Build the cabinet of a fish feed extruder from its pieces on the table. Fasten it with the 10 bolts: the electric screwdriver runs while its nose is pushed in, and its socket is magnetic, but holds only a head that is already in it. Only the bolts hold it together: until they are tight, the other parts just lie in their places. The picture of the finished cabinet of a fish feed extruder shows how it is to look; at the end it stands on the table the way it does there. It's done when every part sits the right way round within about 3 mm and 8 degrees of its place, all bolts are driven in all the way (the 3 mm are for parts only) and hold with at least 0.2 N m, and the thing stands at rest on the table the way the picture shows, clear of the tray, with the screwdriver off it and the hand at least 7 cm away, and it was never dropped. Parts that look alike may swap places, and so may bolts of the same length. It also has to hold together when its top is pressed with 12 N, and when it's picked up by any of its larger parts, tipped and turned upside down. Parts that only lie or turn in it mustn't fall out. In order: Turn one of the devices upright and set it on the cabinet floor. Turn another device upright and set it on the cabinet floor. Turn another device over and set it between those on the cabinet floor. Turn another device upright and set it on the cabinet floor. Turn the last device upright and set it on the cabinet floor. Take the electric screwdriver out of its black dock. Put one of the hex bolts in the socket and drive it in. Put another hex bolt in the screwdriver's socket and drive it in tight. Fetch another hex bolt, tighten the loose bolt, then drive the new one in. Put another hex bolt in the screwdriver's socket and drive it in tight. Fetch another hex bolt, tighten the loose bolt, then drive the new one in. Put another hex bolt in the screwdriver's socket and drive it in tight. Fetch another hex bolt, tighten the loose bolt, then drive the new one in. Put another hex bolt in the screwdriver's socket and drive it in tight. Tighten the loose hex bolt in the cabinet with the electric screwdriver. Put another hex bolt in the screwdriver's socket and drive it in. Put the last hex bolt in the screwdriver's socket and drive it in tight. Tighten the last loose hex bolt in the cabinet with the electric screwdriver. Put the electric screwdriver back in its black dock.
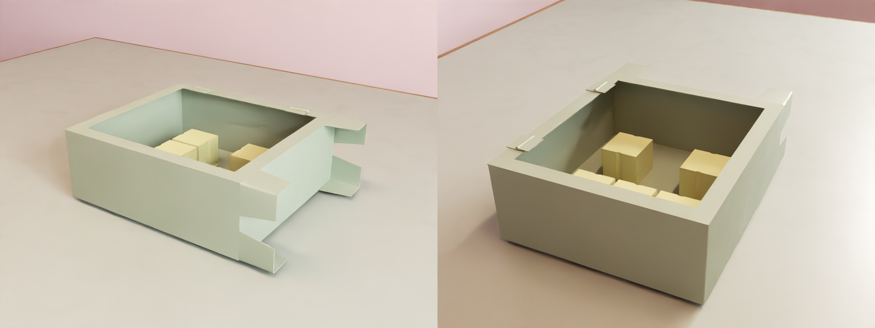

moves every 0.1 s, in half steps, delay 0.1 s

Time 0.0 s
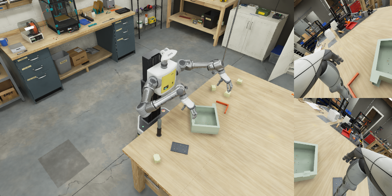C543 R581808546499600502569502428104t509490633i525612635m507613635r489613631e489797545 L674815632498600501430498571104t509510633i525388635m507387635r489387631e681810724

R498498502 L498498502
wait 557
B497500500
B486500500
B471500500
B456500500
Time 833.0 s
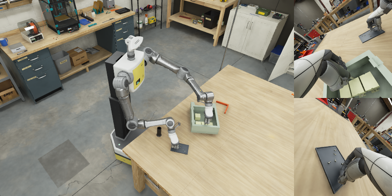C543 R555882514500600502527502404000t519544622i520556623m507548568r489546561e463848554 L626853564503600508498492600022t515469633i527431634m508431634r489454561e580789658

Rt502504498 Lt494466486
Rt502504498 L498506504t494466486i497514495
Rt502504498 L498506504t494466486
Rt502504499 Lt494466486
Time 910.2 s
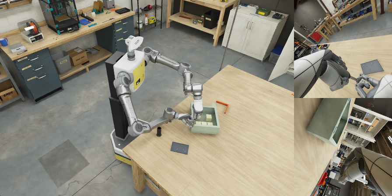C543 R592835534555527421583493555000t519545622i520556623m507548569r489546561e474812508 L590804534502600509493491599021t516469633i527432634m507431634r489454561e578766642

Rt500504499 Lt493466486
Rt500503499 Lt493466486
Rt500503499 Lt493466486
Lt493466486
Lt493466486
Lt493466486
Lt493466486
Lt493466486
Lt493466486
Lt493466486
Lt493466486
Lt493466486
Lt493466486
Lt493466486
Lt493466486
Rt500503498 Lt493466486
Rt500503498 Lt493466486
Lt493466486
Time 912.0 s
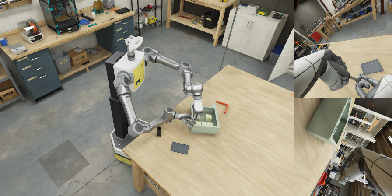C543 R592835534555527421583493555000t519545622i520556623m507548569r489546561e474812508 L590804534502600509493491599021t516469633i527432634m507431634r489454561e578766642

Rt500504499 Lt493466486
Rt500504499 Lt493466486
Rt500504499 Lt493466486m499517491
Lt493466486
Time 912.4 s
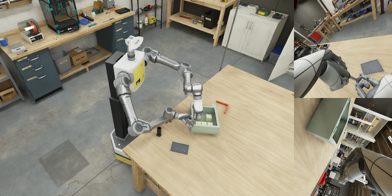C543 R592835534555527421583493555000t519545622i520556623m507548569r489546561e474812508 L590804534502600509493491599021t516469633i527432634m507431634r489454561e578766642

R498496502 Lt493466486
R500494502 Lt493466486
R500492502 Lt493466486
Lt493466486
R500496504 Lt493466486
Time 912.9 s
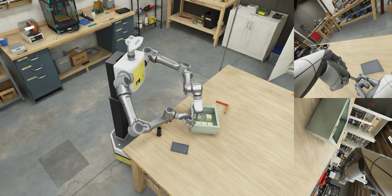C543 R592834534555527421583493555000t519545622i520556623m507548569r489546561e474812508 L590804534502600509493491599021t516469633i527432634m507431634r489454561e578766642

Lt493466486
R496496504 Lt493466486
Lt493466486
R496496502 Lt493466486
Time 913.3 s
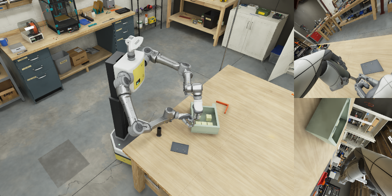C543 R592834534555527421583493555000t519545622i520556623m507548569r489546561e474812508 L590804534502600509493491599021t515469633i527432634m507431634r489454561e578766642

R498496500 Lt493466486
R500496500 Lt493466486
R502496502 Lt493466486i496516494
R502496506 Lt493466486
